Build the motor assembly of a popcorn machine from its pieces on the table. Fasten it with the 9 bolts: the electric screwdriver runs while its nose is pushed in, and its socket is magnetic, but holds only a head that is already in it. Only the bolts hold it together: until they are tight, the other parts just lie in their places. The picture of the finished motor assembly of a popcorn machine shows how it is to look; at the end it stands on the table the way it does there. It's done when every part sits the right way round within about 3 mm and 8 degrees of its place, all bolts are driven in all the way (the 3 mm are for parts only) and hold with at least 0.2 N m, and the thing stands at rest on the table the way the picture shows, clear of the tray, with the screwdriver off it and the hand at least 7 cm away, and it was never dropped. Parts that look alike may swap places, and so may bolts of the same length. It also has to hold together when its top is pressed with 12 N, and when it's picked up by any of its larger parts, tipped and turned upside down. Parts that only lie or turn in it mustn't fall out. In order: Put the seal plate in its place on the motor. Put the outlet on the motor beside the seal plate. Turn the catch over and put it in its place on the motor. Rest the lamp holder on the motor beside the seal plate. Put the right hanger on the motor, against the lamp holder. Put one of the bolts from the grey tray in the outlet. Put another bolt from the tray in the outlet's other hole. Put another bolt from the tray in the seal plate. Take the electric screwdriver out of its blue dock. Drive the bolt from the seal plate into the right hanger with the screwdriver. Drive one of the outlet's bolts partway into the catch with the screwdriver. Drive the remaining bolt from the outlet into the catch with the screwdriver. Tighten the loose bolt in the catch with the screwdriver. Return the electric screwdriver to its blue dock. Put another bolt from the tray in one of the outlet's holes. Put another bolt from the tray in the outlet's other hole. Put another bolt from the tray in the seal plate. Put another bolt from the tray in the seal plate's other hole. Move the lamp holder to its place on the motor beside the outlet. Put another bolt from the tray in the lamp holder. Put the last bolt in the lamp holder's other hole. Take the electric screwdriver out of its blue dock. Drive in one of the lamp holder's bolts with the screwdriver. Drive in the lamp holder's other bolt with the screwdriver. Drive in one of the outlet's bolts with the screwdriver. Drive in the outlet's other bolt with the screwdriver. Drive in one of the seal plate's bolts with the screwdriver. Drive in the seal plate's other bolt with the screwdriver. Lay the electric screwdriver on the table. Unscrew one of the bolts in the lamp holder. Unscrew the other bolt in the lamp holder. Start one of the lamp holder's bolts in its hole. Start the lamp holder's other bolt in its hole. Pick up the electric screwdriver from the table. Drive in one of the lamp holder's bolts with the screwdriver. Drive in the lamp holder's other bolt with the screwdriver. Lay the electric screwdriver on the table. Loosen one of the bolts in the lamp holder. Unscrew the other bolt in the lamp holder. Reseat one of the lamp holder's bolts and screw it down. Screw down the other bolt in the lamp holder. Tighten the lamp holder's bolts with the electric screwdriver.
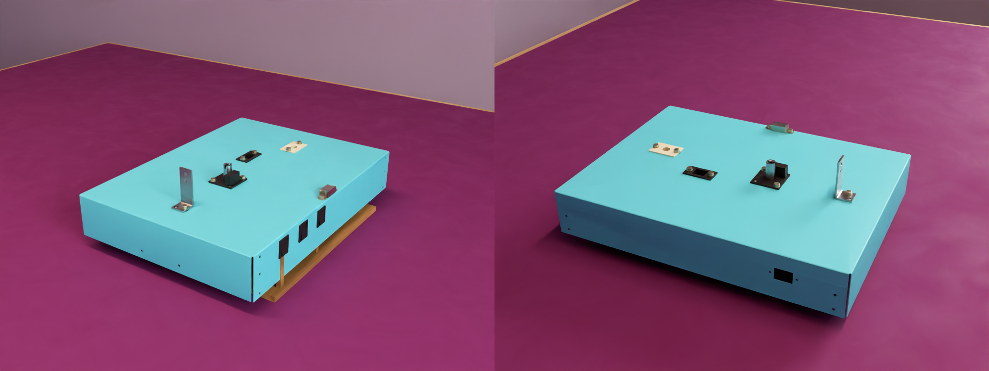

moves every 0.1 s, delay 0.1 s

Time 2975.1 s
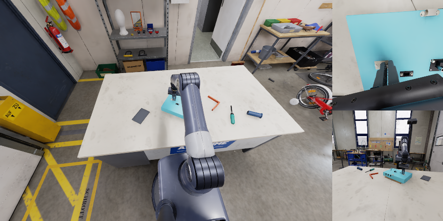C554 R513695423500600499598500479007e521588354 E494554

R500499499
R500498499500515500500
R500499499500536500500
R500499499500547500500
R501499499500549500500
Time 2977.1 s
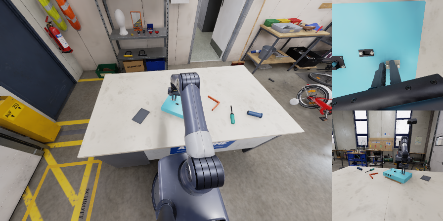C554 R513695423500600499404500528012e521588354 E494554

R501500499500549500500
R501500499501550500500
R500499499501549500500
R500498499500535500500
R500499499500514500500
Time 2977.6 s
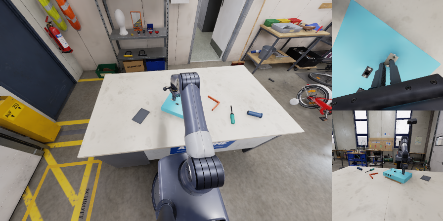C554 R513695423500600500467500594012e521588353 E494554

hold
hold
hold
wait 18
R502499500
hold
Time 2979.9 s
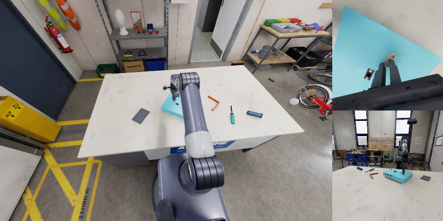C554 R513695423500600500469500595012e521587353 E494554

R501500499
hold
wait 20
R501499499500500500488
hold
hold
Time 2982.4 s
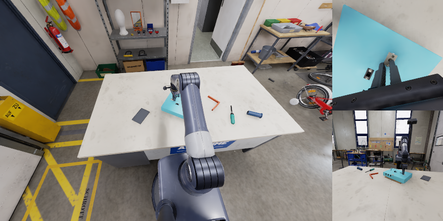C554 R513695423500600500469500595007e521588353 E494554

hold
hold
hold
hold
hold
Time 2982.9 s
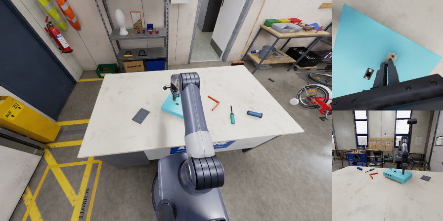C554 R513695423500600500469500595006e521588353 E494554

hold
hold
hold
R500499499500497500500
R500499499500479500500
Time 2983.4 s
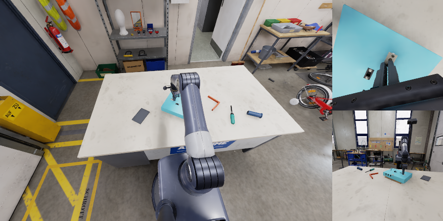C554 R513695423500600500469500595006e521588353 E494554

R501499499500460501500
R501499499500452501500
R500499499500451500500
R500499499500451499500
R500499499500450500500
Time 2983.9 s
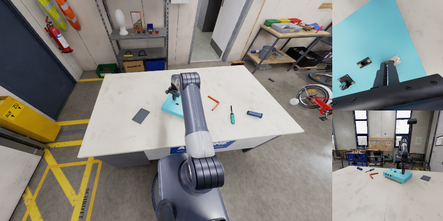C554 R513695423499600500411500545006e521588353 E494554

R500499499500450500500
R501498499500450500500
R501499499500450500500
R501499499500451500500
R501499499500450500500
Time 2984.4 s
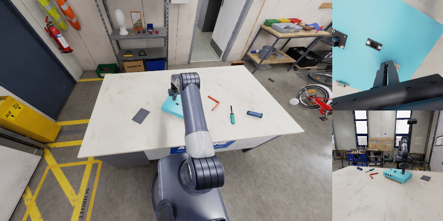C554 R517693421499600499411499454006e525586351 E494554

R501499499500450500500
R501499499500450500500
R501498499500450500500
R501498499500451500500
R501498499500450500500
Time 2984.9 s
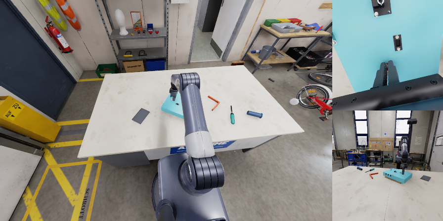C554 R513695423499600499477498403006e521588354 E494554

R501498499501449499500
R501498499501451499500
R501499499500450500500
R501499499500451500500
R501499500500451500500
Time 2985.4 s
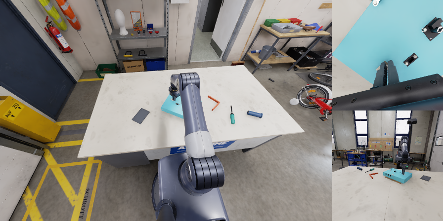C554 R517693421500600499573499432006e524586351 E494554

R501499500500454500500
R501499500500471500500
R501499500501490500500
hold
hold
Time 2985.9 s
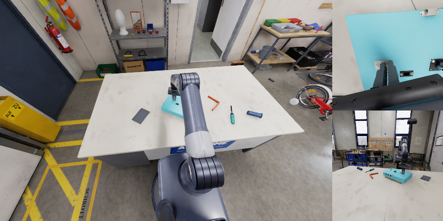C554 R513695423500600499598499479006e521588354 E494554

hold
hold
hold
R501499500500500500515
R501499500500500500505
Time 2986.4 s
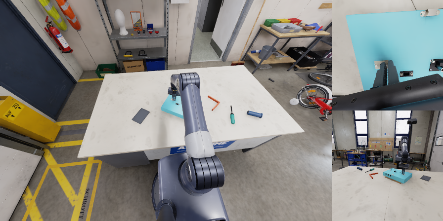C554 R513695423500600499598500480007e521588354 E494554

R501499499500503500500
R500499499500520500500
R500499499500539500500
R500499499500548500500
R500499499500550500500
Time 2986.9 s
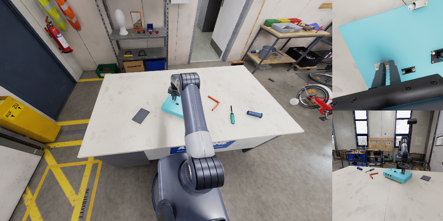C554 R513695423500600499583499444011e521588354 E494554

R501499499500551500500
R501499499500549500500
R501499499500549499500
R500499499500550499500
R500499499500550500500
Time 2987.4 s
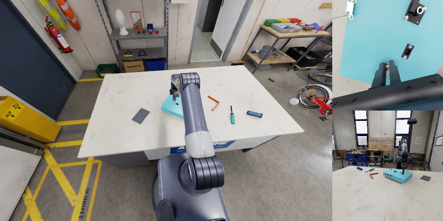C554 R514695423500600499502499400011e521588354 E494554

R501499499500550500500
R501499499500550500500
R500499499500550500500
R500499500500550500500
R500499500501551500500
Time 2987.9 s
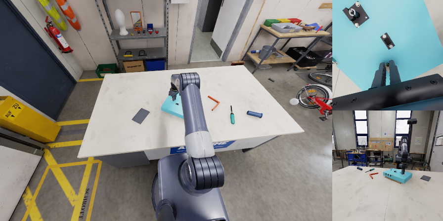C554 R514694423500600499426499433011e521588354 E494554

R500499499501550500500
R500499499500549500500
R500500499500550500500
R501500499500550500500
R501499499500550501500
